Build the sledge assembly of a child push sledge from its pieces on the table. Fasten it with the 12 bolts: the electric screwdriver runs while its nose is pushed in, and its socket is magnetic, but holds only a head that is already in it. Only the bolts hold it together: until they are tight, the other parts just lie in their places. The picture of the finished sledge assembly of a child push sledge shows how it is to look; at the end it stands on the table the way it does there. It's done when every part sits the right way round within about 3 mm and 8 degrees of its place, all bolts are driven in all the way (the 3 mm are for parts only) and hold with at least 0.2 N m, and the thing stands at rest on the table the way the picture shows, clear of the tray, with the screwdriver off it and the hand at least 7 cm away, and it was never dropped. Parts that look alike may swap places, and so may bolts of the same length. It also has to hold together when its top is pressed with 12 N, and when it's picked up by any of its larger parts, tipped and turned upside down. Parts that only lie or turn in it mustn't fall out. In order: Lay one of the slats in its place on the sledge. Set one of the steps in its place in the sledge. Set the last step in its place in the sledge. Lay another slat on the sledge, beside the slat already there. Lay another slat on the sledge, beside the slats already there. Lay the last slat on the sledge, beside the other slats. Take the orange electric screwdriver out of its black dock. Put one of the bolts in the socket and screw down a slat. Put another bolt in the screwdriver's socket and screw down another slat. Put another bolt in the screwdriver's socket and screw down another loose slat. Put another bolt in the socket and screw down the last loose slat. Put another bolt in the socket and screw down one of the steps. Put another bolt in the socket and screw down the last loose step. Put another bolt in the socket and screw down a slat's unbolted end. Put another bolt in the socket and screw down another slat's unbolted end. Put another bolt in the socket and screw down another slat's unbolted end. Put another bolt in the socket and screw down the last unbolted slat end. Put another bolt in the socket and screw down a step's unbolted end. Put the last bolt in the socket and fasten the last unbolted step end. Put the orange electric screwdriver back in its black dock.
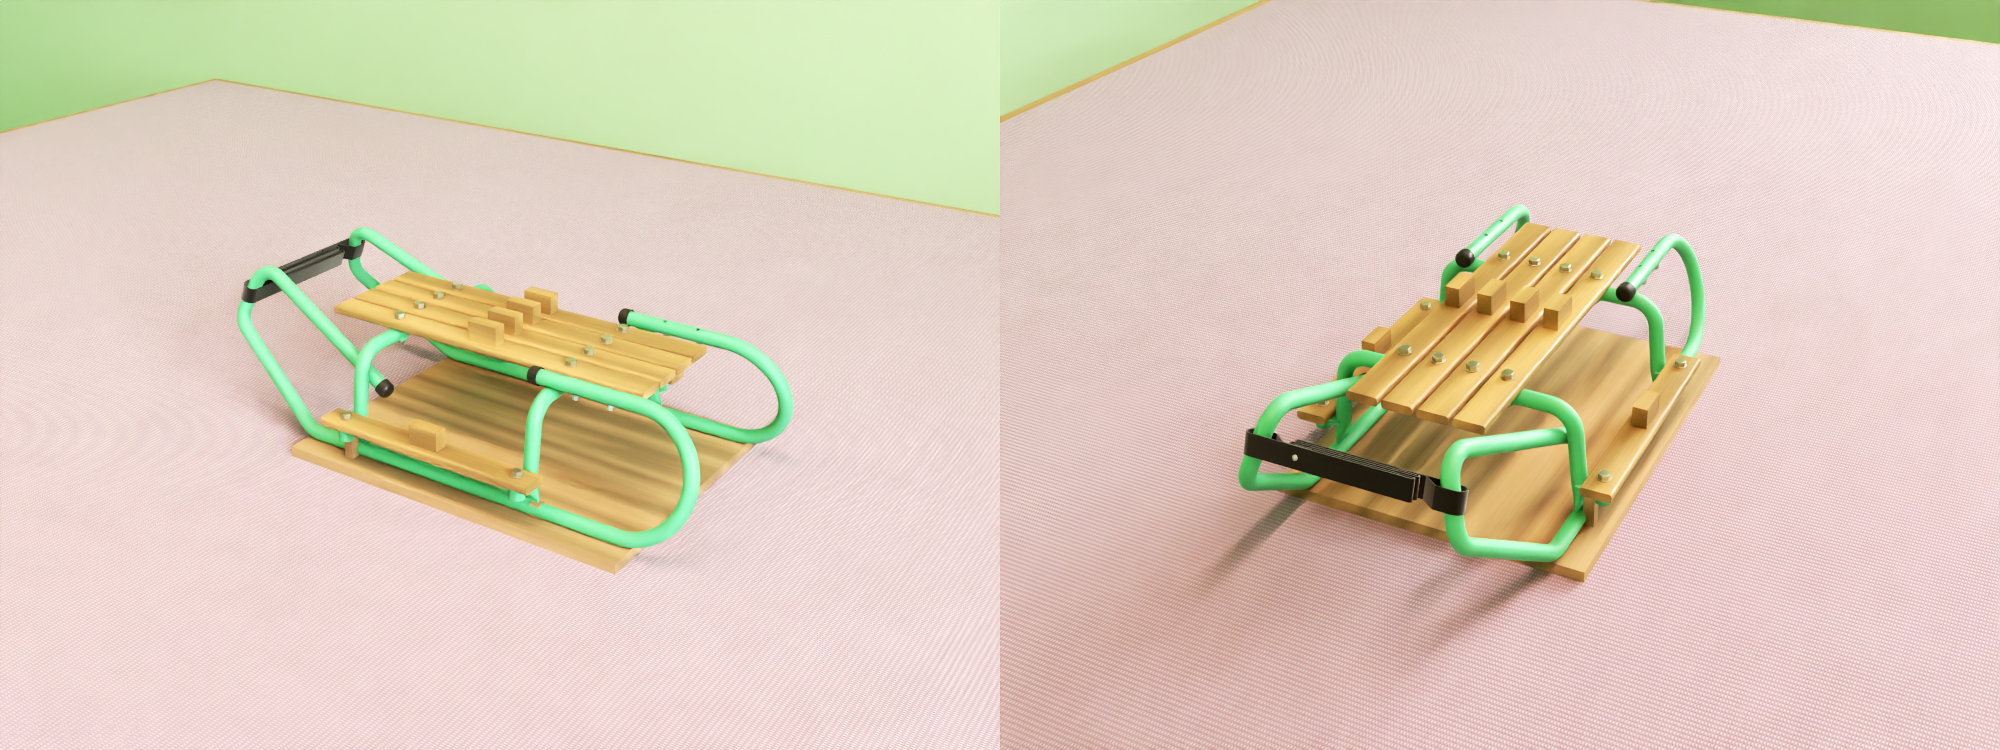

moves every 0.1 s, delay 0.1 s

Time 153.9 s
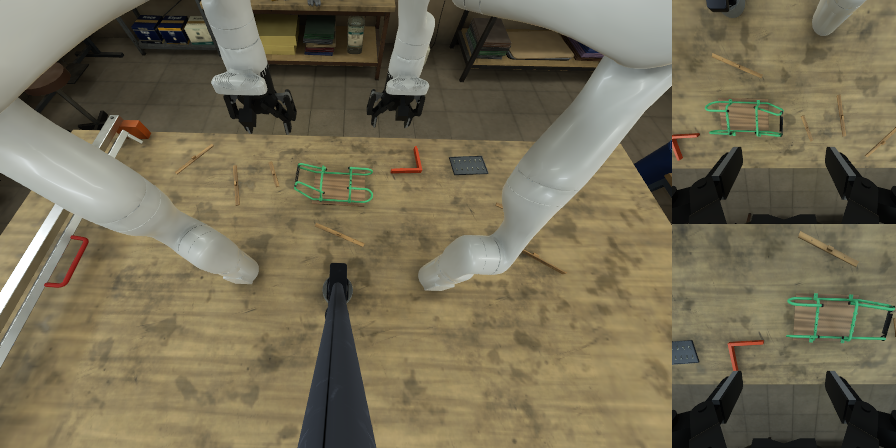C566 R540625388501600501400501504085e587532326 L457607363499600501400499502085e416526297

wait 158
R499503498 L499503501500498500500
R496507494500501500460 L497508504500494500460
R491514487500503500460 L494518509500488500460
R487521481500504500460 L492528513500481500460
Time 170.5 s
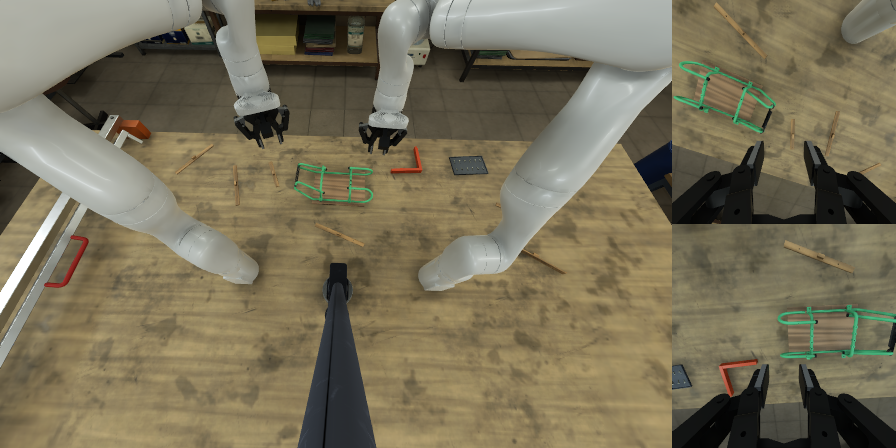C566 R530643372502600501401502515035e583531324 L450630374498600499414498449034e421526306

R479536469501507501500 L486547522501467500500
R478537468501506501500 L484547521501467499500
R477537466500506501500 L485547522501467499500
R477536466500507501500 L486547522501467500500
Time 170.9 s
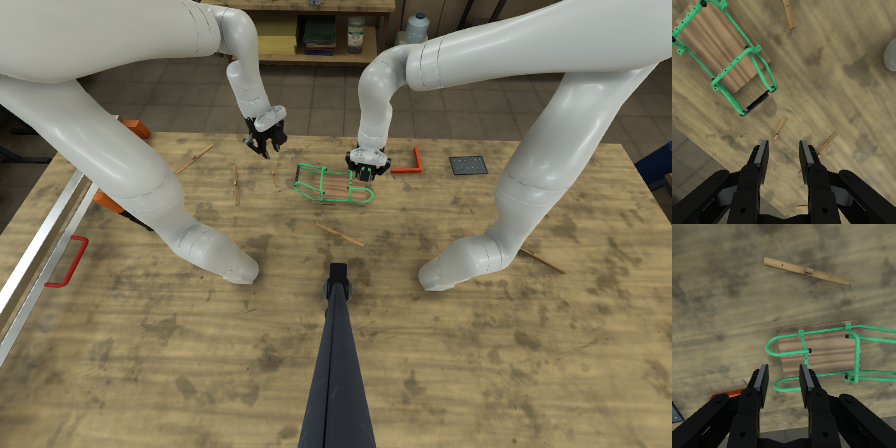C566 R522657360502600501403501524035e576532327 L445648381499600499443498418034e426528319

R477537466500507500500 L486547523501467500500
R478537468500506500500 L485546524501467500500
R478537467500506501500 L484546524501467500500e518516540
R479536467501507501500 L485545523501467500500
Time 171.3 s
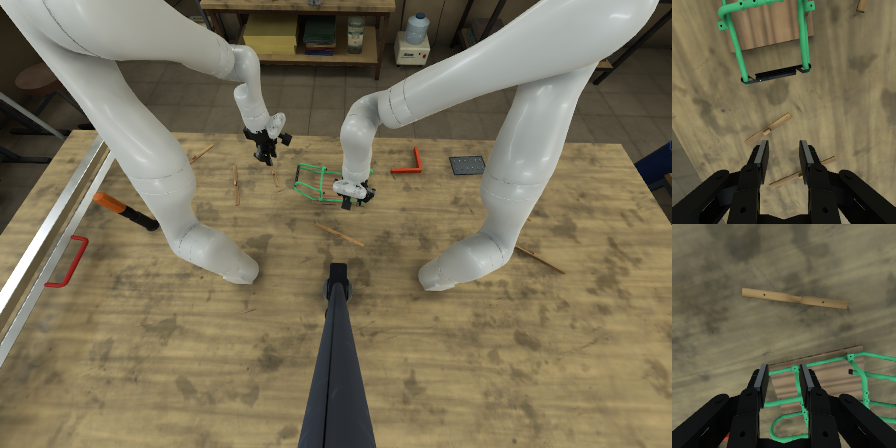C566 R512673346502600500406502533035e564536332 L440668391499600498488498401034e433534336

R481532468501506501500 L485541521502469500500
R483527472500505501500 L486536519502473500500
R488519479500504501500 L488528514501479500500
R492512486 L492519511501486500500
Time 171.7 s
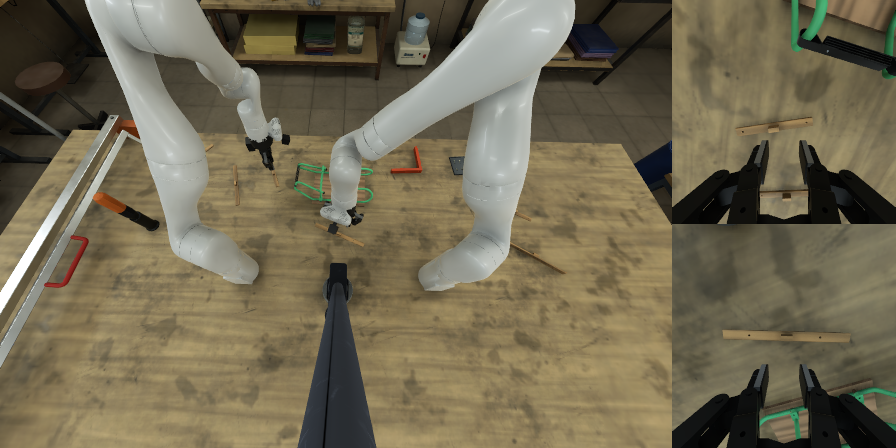C566 R505686334502600501409501541035e550540333 L435684399499600498530498405034e438542351

R496505493 L497510507501492500500
R498502497500500500500 L499504503
hold
hold
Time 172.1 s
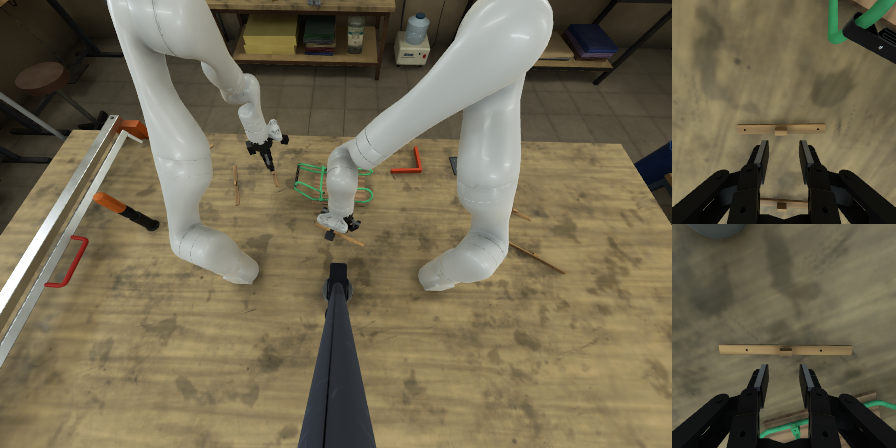C566 R504687333502600501409501541035e547541332 L434686400499600499534499406034e439544354

hold
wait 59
R500501500
R500504500
R500508499
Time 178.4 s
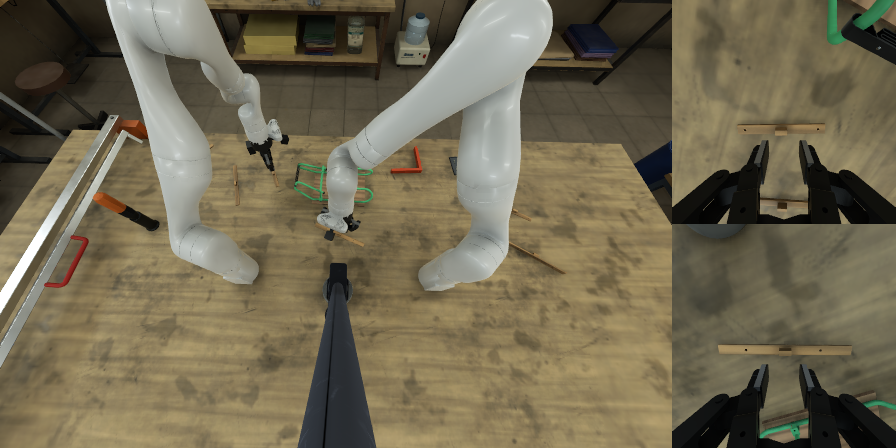C566 R504687333502600501409501541035e547541332 L434686400499600499534499406034e439544353

R499514499500501500500
R499518498
R499521498
R499519498
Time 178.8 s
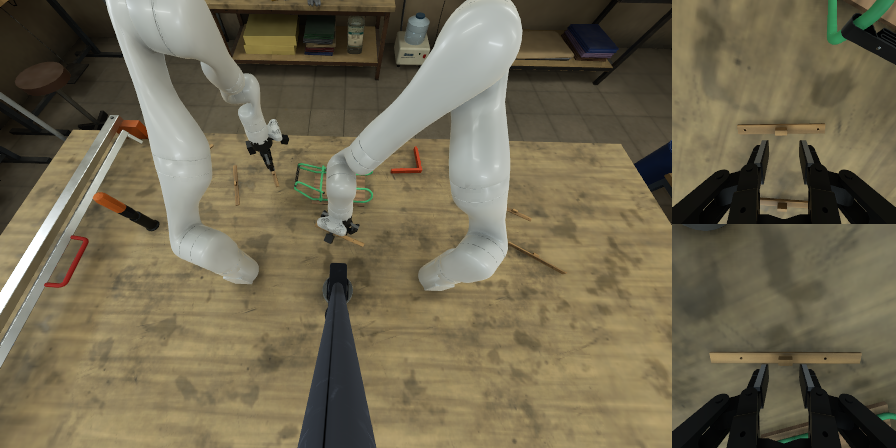C566 R504695332502600501409502542035e541545334 L434686400499600499534499406034e439544353

R500514499
R500508500500500500480
R499504500
hold
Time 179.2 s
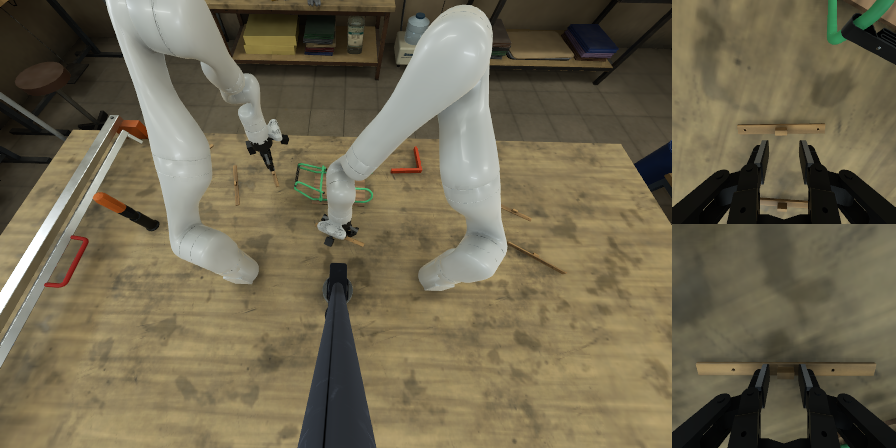C566 R504699332502600500409502542017e537548335 L434686400499600499534499406034e439544353

hold
hold
R501500500500500500496
hold
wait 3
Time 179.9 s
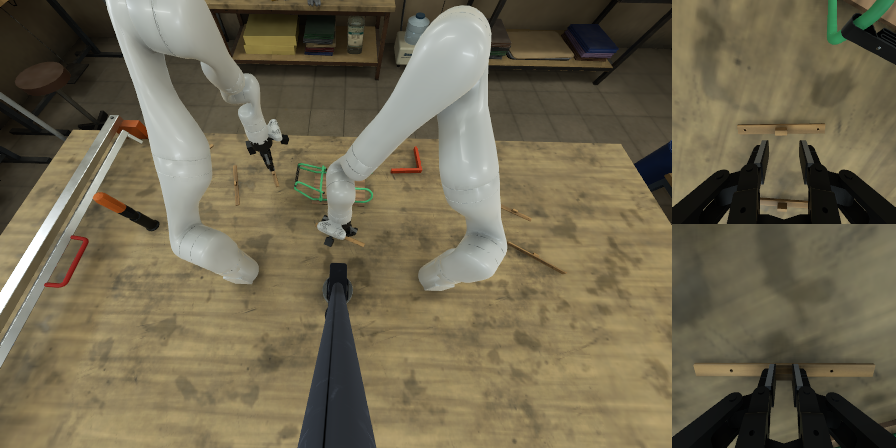C566 R504699332502600500409502542017e537547335 L434686400499600499534499406034e439544353

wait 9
R499499500
R499497500
R500491501501501500500
R500484502500502500500
R500476503500505500500
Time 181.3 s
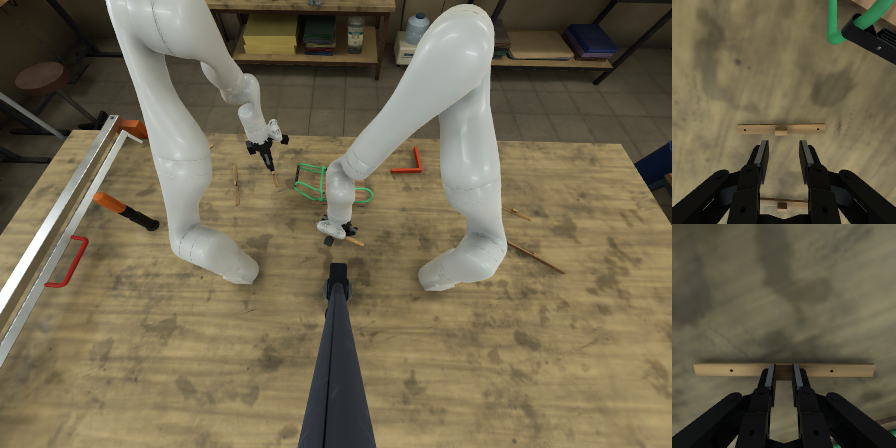C566 R504695332502600501410501543017e540545334 L434686400499600499534499406034e439544353

R500467506500509500500
R500461508500513500500
R500458511499517500500
R500460513499521500500
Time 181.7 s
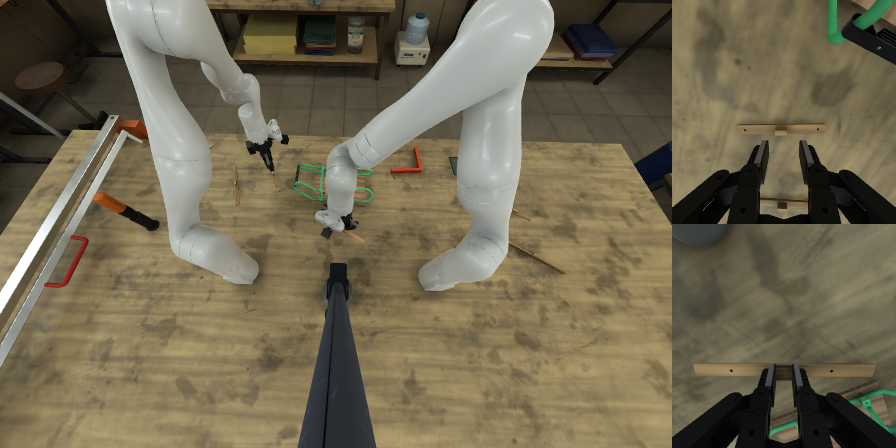C566 R504679335501600501419501559017e552538329 L434686400499600499534499406034e438544353

R499466516499525500500
R499476518499528499500
R500488521500530499500
R499496522500532499500e494500497
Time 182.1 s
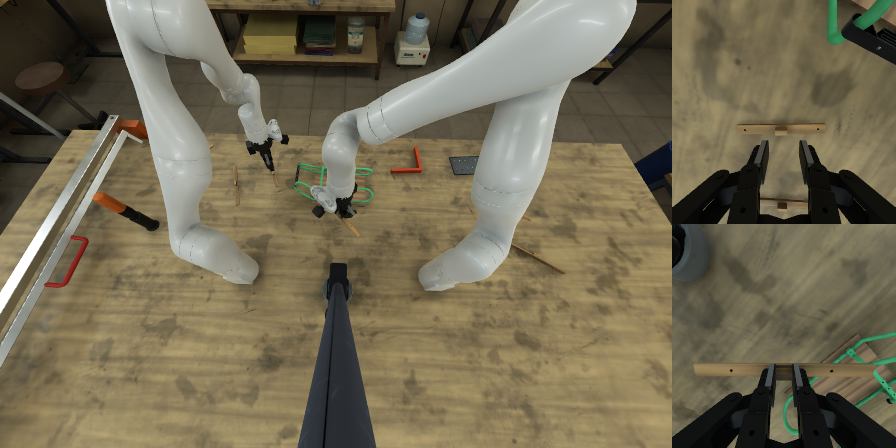C566 R504669341502600500443501582017e557535324 L434686400499600499534499406034e439544353

R498499522500533500500
R498499522500533500500
R499500521501533500500
R499500520501533500500
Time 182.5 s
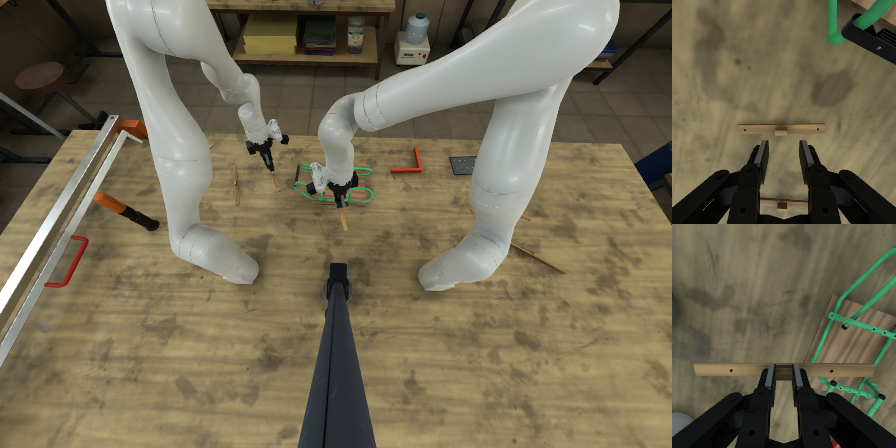C566 R503668350502600499494501600017e554536325 L434686400499600499534499406034e438544353

R498499521501533500500
R499500522500533500500
R499501522500532500500
R500501522500532500500
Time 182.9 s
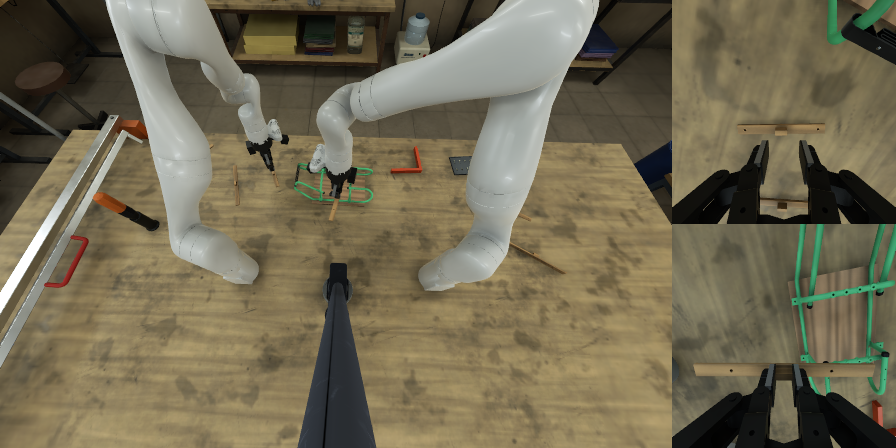C566 R502668359501600498541501591017e551537326 L434686400499600499534499406034e439544353

R499500522500533500500
R499501521500533500500
R499501520500533500500
R499500521501533500500
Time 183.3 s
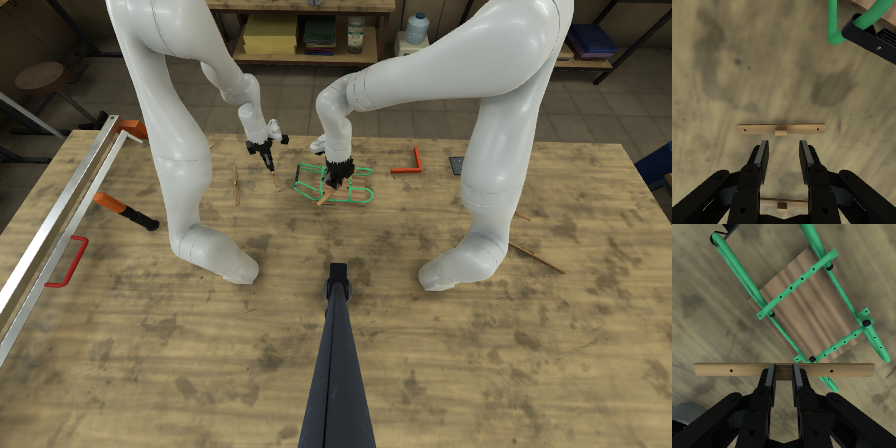C566 R501668368500600498580501561017e547539328 L434686400499600499534499406034e439544353

R499500522501533500500
R500502521500532500500
R500504519500530500500
R500508516500527500500
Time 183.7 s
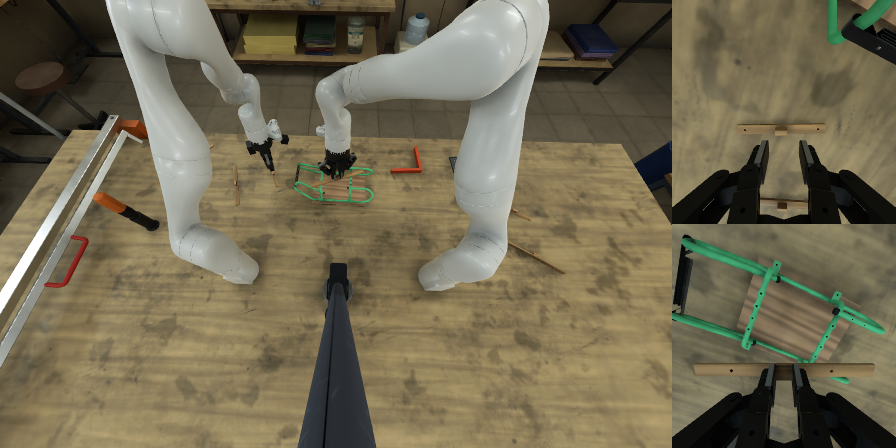C566 R500669377499600498598501518017e542542330 L434686400499600499534499406034e438544353

R499511513500521500500
R499510511501514500500
R501509505500508500500
R501506502
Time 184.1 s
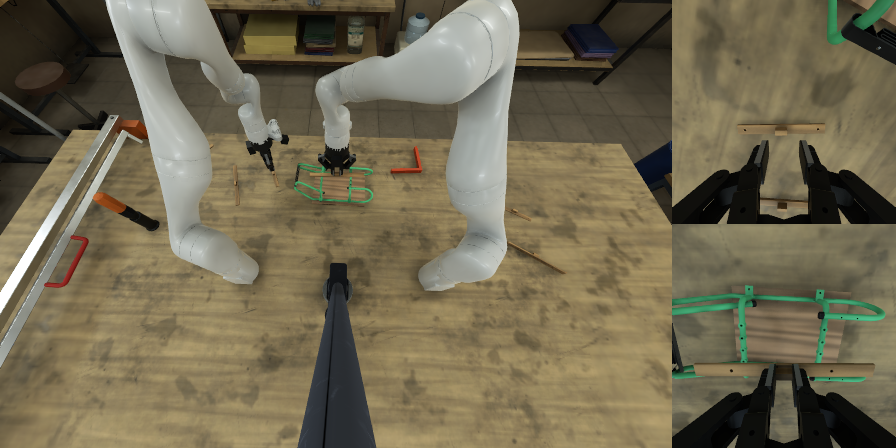C566 R499673382499600499600501495017e538545332 L434686400499600499534499406034e439544353

R501504500500501500500
hold
hold
hold
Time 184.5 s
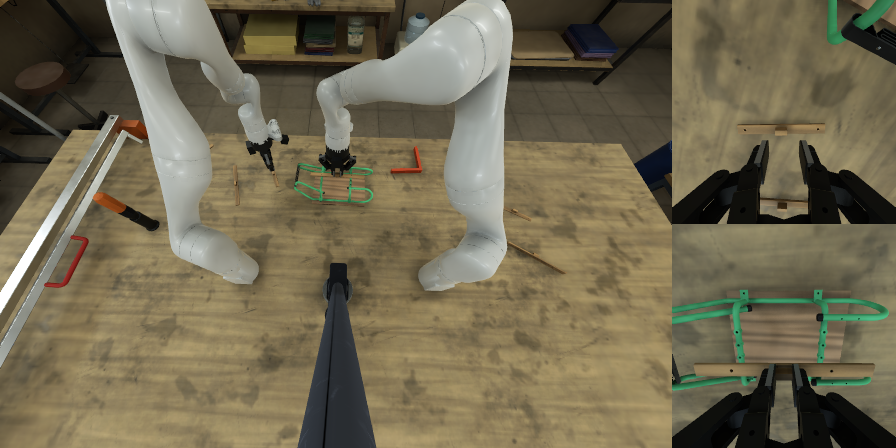C566 R500674382499600499600501494017e538546332 L434686400499600499534499406034e439544353

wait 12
R500501500
R500503500
R500507500
R499509500
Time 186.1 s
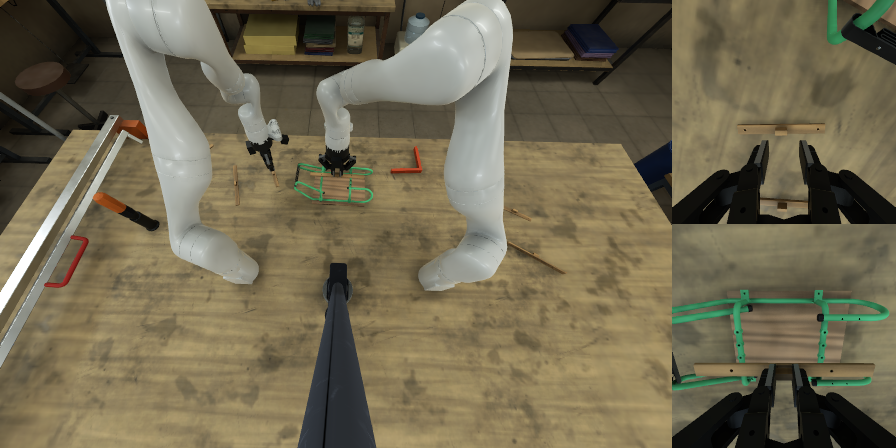C566 R500675382499600499600501494017e538546333 L434686400499600499534499406034e439544353

R499509500
R500509500
R500508500
R500507500
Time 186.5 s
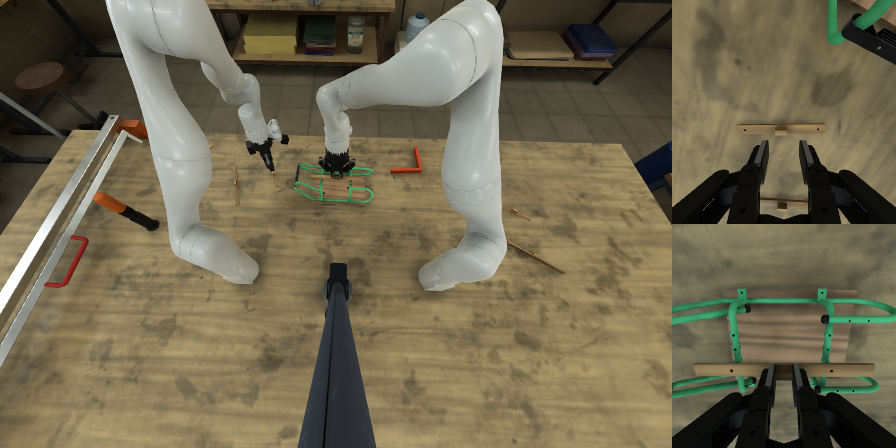C566 R499679382499600498600501494017e536548334 L434686400499600499534499406034e438544353

R500504500
R500504500
hold
hold
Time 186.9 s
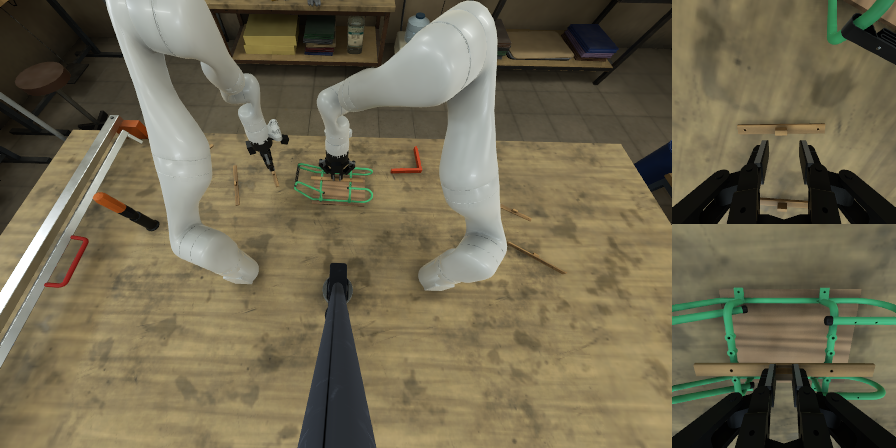C566 R499681382499600499600501494017e536548335 L434686400499600499534499406034e438544353

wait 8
R500500500500500500515
R500500500500500500514
hold
hold
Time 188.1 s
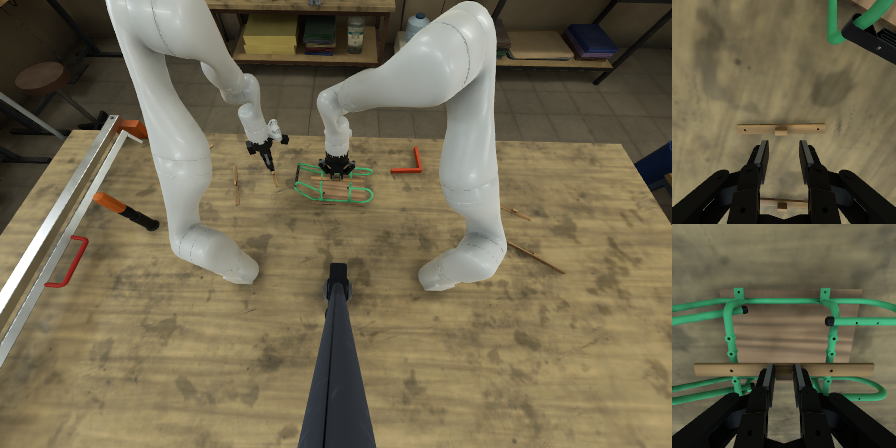C566 R499681382499600499600501494032e536548335 L434686400499600499534499406034e439544353

hold
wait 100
L500503500
L500507501
L498513500500499500500
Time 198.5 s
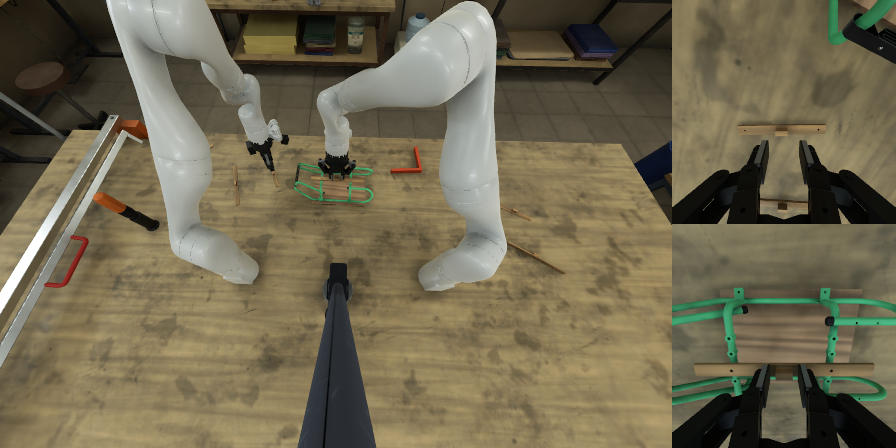C566 R499681382499600499600501494031e536548335 L434687401499600499534499406034e439545354

L497517501
L497520500
L499519502
L499515502500499500500
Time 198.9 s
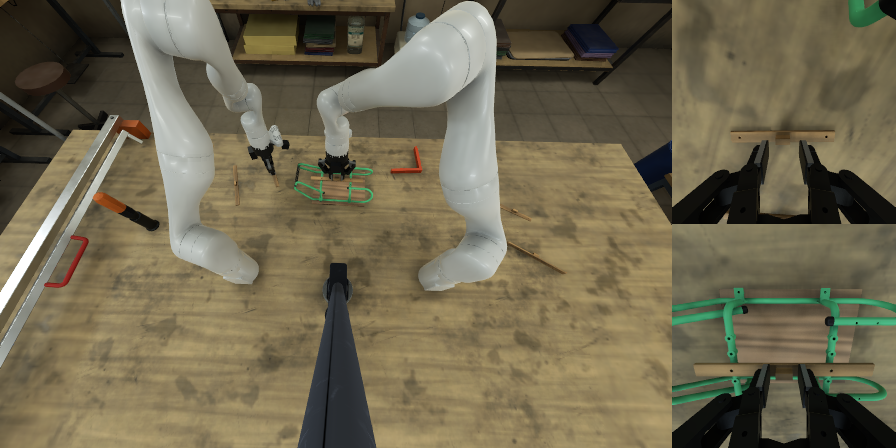C566 R499681382499600499600501494031e536548335 L433696401499600499535499406034e438549360

L499511501500499500481
L500506500
L501503499
hold
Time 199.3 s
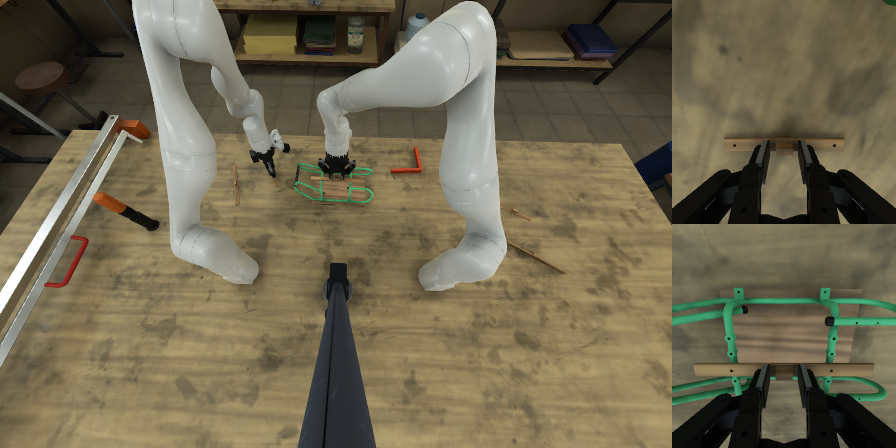C566 R499681382499600499600501494031e536548335 L433698401499600499536499407017e438551362

L500501500500500500496
hold
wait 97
R500499500 L500499500
R501495500 L500496500
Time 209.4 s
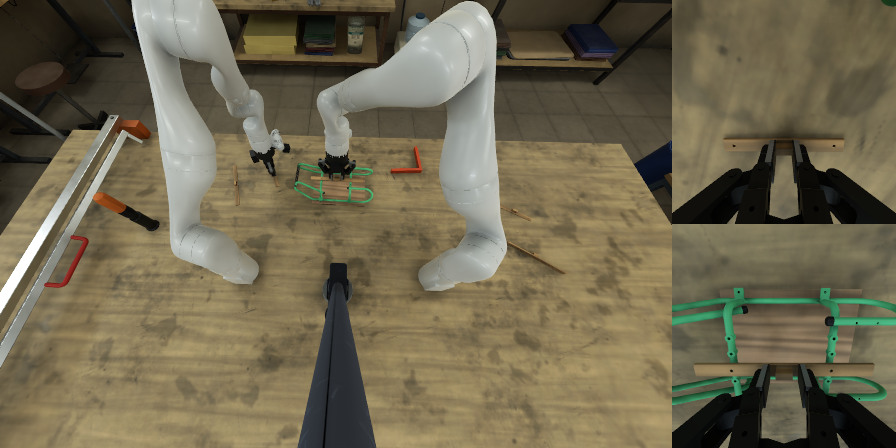C566 R499681382499600499600501494031e536548335 L433698401499600498536499407017e438551362

R504490500500501500503 L501490500
R510484499 L503483500501499500500
R520482497500502500500 L504475499500498500500e505487480
R532480496500502500500 L506466497500496500500
